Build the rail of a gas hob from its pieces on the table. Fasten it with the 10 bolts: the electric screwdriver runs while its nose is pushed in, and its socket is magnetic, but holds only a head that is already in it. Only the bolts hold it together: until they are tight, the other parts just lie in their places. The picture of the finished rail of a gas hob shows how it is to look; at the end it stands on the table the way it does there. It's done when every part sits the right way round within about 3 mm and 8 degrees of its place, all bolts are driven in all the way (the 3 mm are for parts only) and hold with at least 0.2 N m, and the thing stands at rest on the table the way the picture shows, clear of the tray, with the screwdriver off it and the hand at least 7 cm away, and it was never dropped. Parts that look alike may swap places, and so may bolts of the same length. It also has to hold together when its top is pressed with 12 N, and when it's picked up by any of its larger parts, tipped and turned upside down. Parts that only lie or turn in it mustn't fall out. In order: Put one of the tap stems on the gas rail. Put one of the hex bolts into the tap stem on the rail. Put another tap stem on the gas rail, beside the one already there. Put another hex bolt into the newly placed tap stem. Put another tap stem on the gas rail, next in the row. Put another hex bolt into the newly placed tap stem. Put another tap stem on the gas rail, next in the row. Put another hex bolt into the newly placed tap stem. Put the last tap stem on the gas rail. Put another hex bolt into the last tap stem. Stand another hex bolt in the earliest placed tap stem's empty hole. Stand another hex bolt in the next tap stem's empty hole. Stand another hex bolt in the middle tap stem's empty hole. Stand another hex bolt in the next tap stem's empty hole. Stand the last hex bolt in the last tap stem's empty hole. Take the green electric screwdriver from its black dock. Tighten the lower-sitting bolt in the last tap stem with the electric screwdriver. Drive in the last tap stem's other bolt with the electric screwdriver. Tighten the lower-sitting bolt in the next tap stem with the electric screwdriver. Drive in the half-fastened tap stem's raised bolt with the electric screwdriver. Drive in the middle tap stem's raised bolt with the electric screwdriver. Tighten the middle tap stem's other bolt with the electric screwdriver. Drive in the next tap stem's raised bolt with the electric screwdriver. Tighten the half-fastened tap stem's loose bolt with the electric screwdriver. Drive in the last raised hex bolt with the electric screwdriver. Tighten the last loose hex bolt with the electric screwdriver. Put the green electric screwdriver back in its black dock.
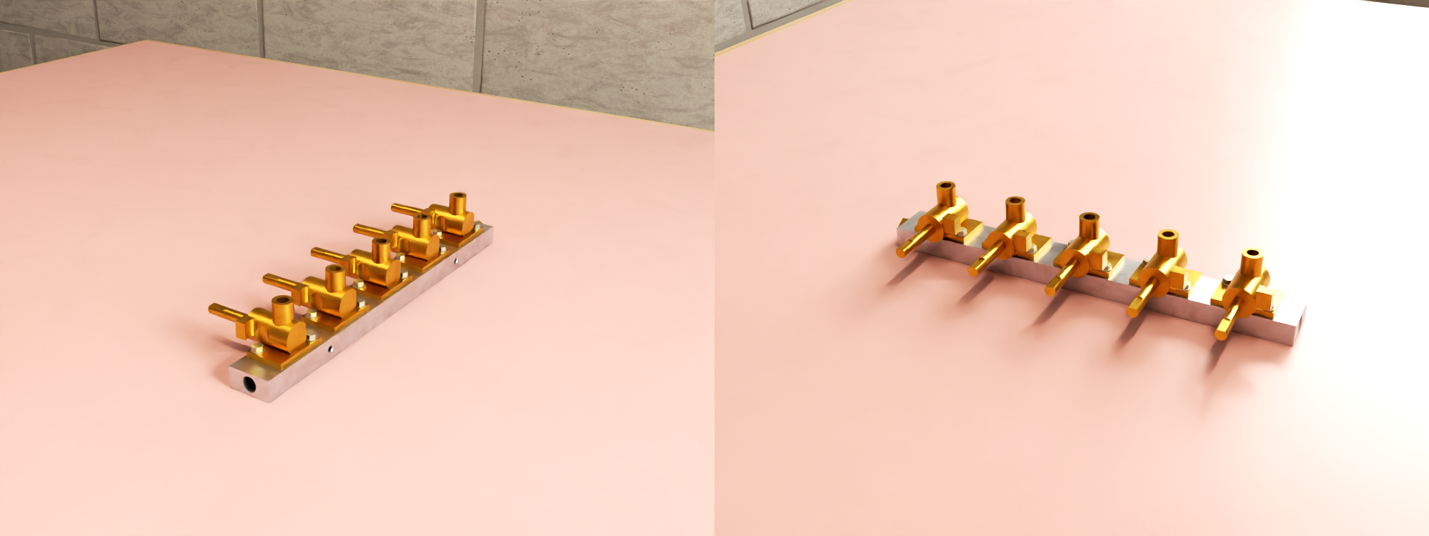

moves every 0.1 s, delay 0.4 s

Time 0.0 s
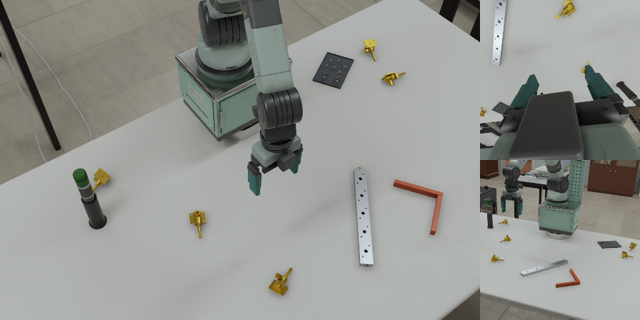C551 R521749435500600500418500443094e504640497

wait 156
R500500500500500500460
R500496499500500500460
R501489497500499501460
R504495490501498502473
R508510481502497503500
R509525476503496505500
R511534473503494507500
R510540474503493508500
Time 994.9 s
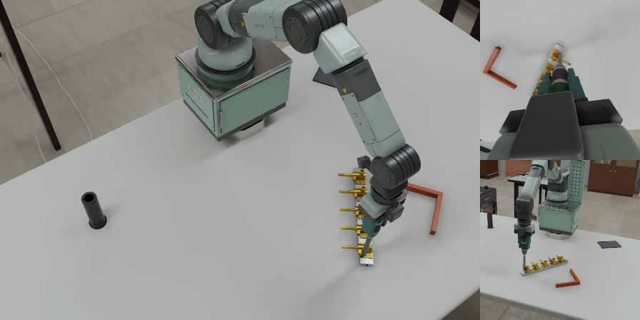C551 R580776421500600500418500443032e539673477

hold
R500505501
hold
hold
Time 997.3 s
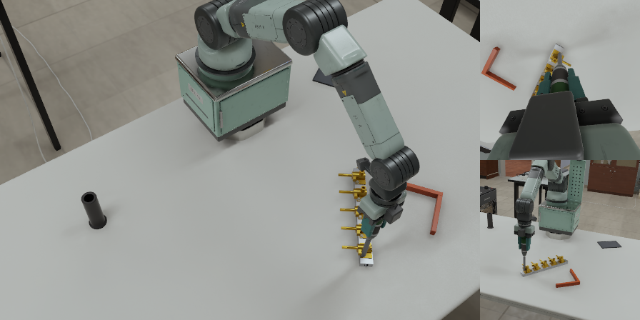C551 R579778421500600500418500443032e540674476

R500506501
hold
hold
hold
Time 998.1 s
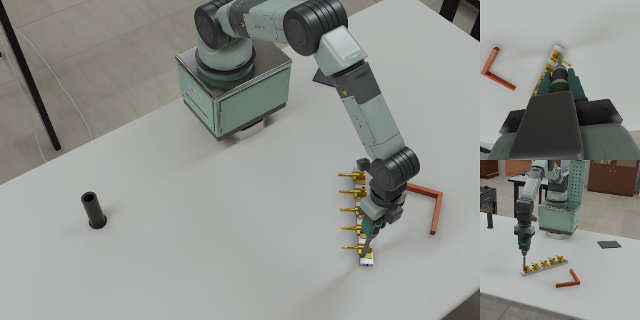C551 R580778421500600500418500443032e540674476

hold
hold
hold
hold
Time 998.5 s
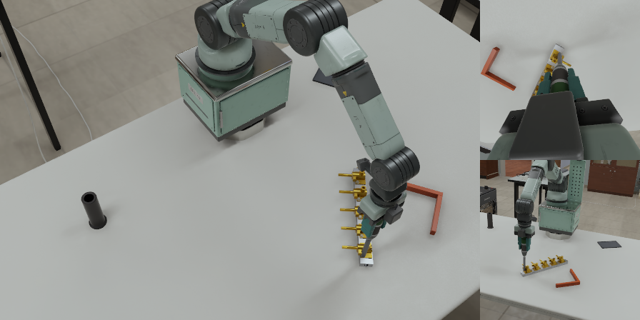C551 R580778421500600500418500443032e540674476

hold
hold
hold
hold
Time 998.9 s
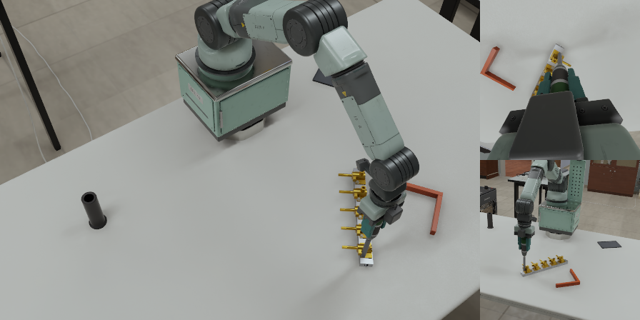C551 R579778421500600500418500443032e540674476

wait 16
R500497500
R500482500
R500473500
R500474499
R502483503
R507490509
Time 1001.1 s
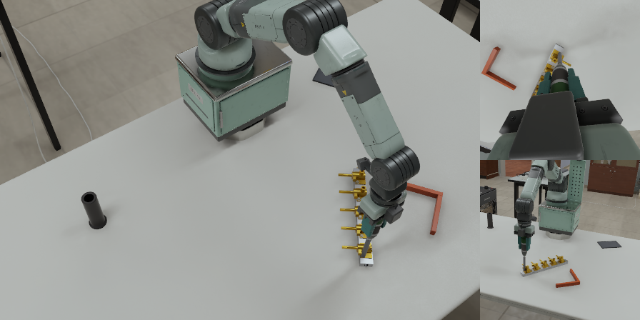C551 R579777421500600500418500443032e540674476

R512495514
R513499515
R511501513
R505501507
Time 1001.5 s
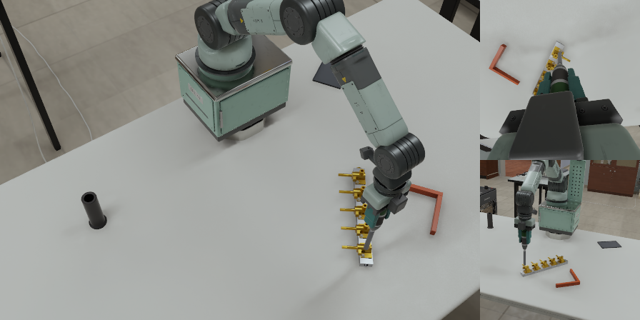C551 R580768422500600500418500443032e538669479

hold
hold
hold
hold
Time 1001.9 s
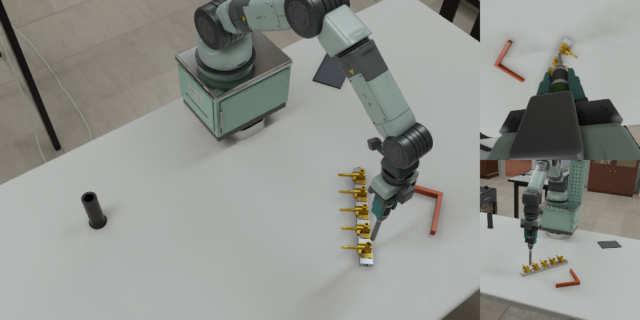C551 R585768428500600500418500443032e540668482

hold
hold
hold
hold
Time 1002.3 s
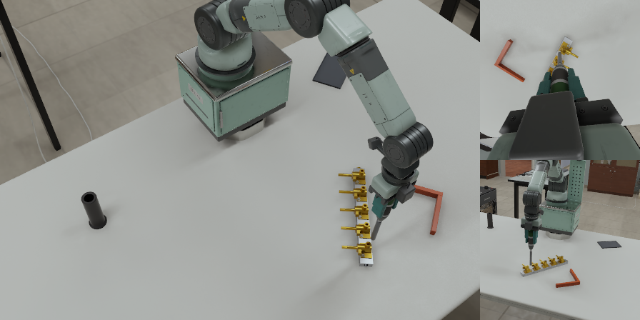C551 R585768428500600500418500443032e541667482

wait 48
R499502502
R498505504
R499508503
R500509501
R500509500
R500508500
R499507500
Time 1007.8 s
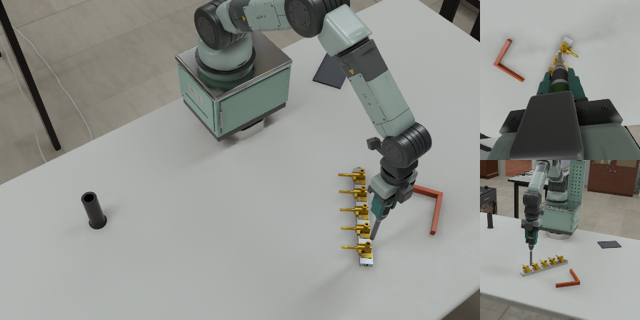C551 R585769429500600500418500443032e541667482

R499505500
R500503500
R501503500
R501504500
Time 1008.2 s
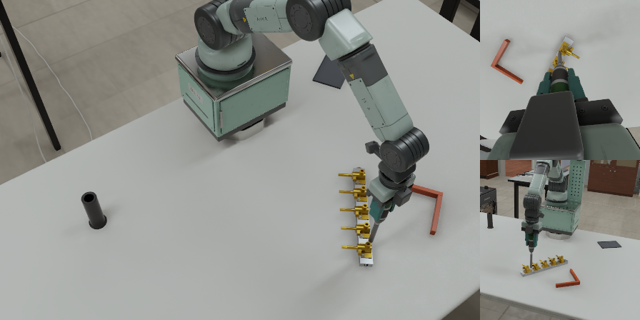C551 R584773429500600500418500443032e541669481

R500504500
R499505500
R499507500
hold
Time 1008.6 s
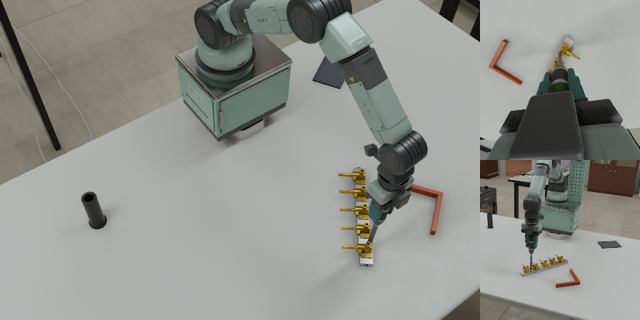C551 R584775429500600500418500443032e542670481

R500504500
hold
hold
hold
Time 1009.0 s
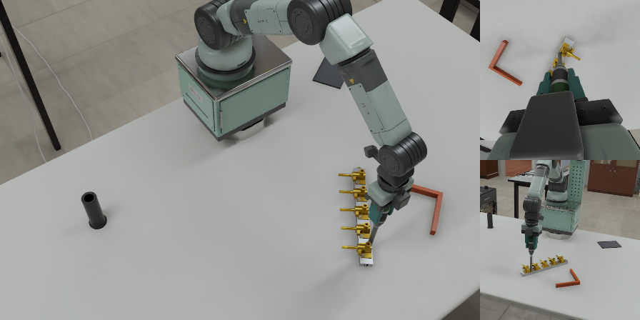C551 R584776429500600500418500443032e542671480

hold
hold
hold
hold
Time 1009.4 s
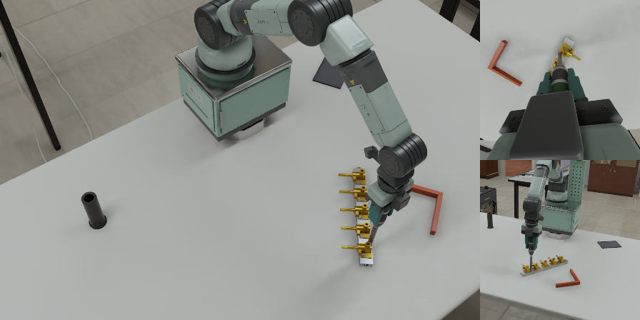C551 R585776429500600500418500443032e542671480

hold
hold
hold
hold
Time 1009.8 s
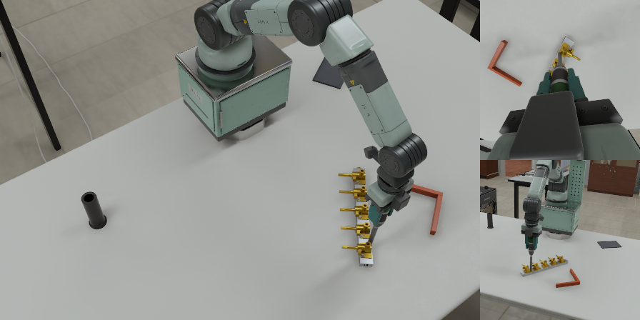C551 R584777429500600500418500443032e542671480

hold
hold
hold
R499504501
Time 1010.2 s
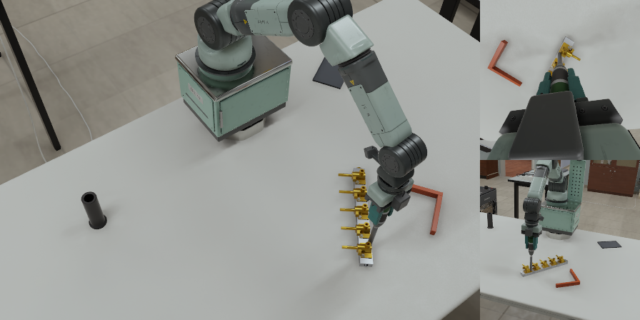C551 R584777429500600500418500443032e542671480

R499505501
hold
R499505501
hold
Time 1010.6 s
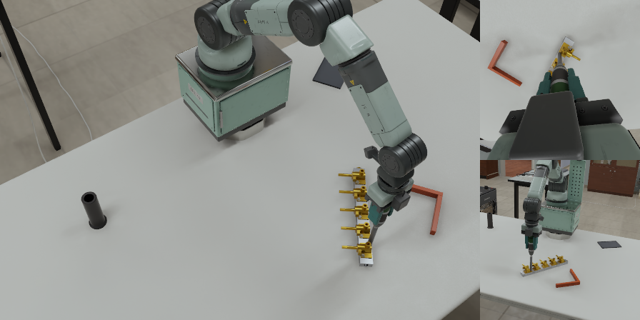C551 R584777429500600500418500443032e542671480

R499505501
R499505501
hold
R499505501
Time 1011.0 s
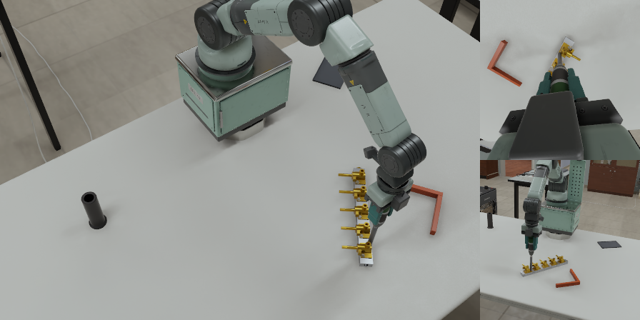C551 R584777429500600500418500443032e542671480

hold
R499506501
hold
hold
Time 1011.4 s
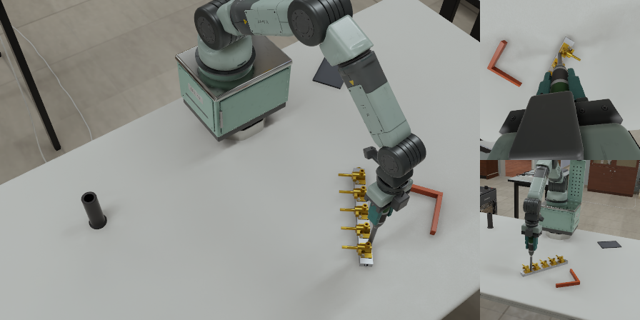C551 R584777429500600500418500443032e542671480

hold
R499505501
hold
R499506501
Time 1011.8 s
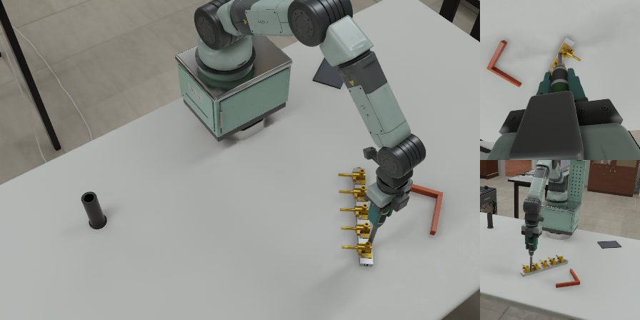C551 R584778429500600500418500443032e542671480

hold
hold
hold
hold
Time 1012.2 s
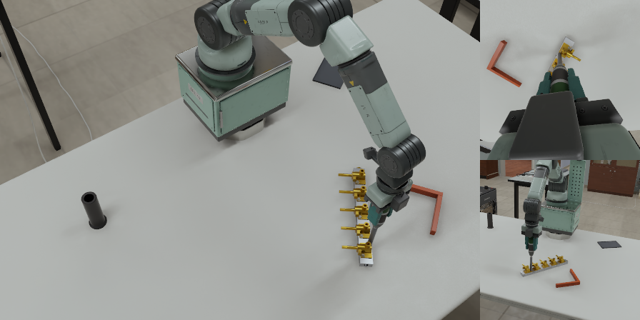C551 R584778429500600500418500443032e542671480

hold
R499506501
hold
hold
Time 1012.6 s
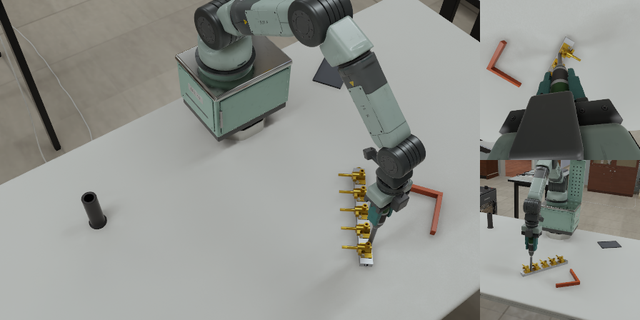C551 R584778429500600500418500443032e542671480

R499505501
hold
R499505501
hold
